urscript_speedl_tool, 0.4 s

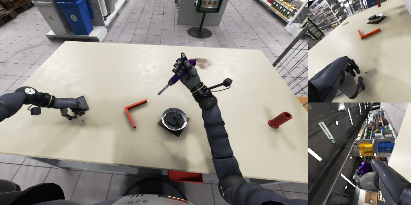R 87 283 424, -70 -71 -3, -9 4 99, 0, tips 33 60 105, 20 36 72, 5 35 71, -9 32 64, -22 31 61. L -392 584 348, 13 97 -19, -82 0 -57, 2, tips 18 -34 107, 18 -60 108, 6 -43 74, -10 -40 66, -21 -39 60. Base. Camera 1359, 0 80 60, 100 0 0

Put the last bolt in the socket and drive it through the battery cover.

speedl(in_tool([0.000, 0.000, 0.000, 0.00, 0.00, 0.00]), a=5) # right
rq_move(255) # right
set_thumb([0.001, -0.001, 0.003]) # right
set_index([0.000, 0.000, 0.000]) # right
set_middle([0.000, 0.000, 0.000]) # right
set_ring([0.000, 0.000, 0.000]) # right
set_little([0.000, 0.000, 0.000]) # right
speedl(in_tool([0.028, -0.020, 0.028, -0.14, -0.01, 0.51]), a=5) # left
rq_move(249) # left
set_thumb([0.000, 0.000, 0.000]) # left
set_index([0.000, 0.000, 0.000]) # left
set_middle([0.000, 0.000, 0.000]) # left
set_ring([0.000, 0.000, 0.000]) # left
set_little([0.000, 0.000, 0.000]) # left
set_base([0.000, 0.000, 0.000])
